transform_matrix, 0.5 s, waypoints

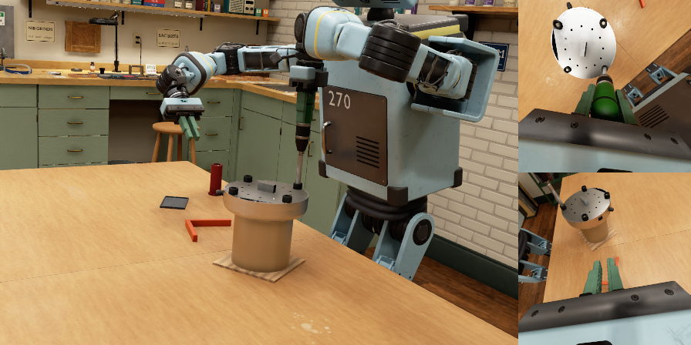R 430 -253 261, -1 77 -64, 100 2 0, 11. L 287 59 366, 0 1 -100, -87 -49 0, 35. Base. Camera 1149 1227 572, -52 -82 -24, -85 52 8
right matrix: -0.012 1.000 -0.011 0.430 0.636 0.016 0.772 -0.253 0.772 0.002 -0.636 0.261; gripper: 0.011
left matrix: 0.494 -0.870 -0.003 0.287 -0.870 -0.494 0.005 0.059 -0.006 0.000 -1.000 0.366; gripper: 0.035
base: 0.000 0.000 0.000

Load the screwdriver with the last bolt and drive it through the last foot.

right matrix: -0.013 1.000 -0.010 0.430 0.635 0.015 0.772 -0.253 0.772 0.004 -0.635 0.261
left matrix: 0.493 -0.870 -0.005 0.287 -0.870 -0.493 0.004 0.059 -0.006 0.002 -1.000 0.362; gripper: 0.025
